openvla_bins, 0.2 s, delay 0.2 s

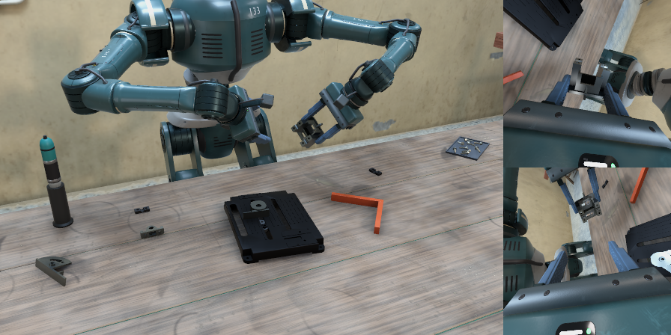R 18 -104 1129, 46 13 88, 28 92 -28, 77. L 159 -99 1235, -64 54 54, -47 -84 28, 59. Base. Camera 655, 0 -89 -45

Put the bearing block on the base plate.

128 128 128 128 128 128 166 103 128 113 125 115 147 109 128 128 128
